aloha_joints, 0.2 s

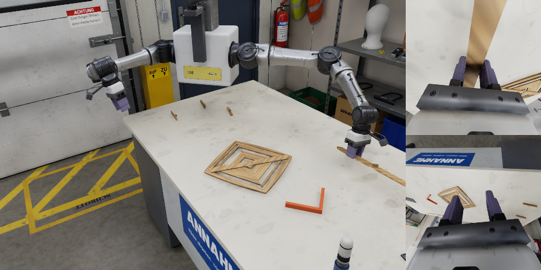R joints 87 34 -68 84 -84 98 -96, 593 -161 319, -1 28 -96, -53 -81 -23, 48. L joints 47 93 -76 69 113 -59 15, 328 759 74, 15 -8 -99, 72 -68 16, 30. Torso joints 283. Base. Camera 1634 618 896, -80 -33 -51, -35 94 -6
[0.814, 1.626, -1.320, 1.201, 1.967, -1.021, 0.264, 0.32, 1.518, 0.590, -1.181, 1.463, -1.470, 1.711, -1.682, 0.51, 0.283, 0.000, 0.000, 0.000]

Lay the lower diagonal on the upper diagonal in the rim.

[0.823, 1.688, -1.317, 1.386, 2.003, -0.930, 0.146, 0.02, 1.449, 0.672, -1.123, 1.546, -1.395, 1.621, -1.412, 0.48, 0.278, 0.000, 0.000, 0.000]
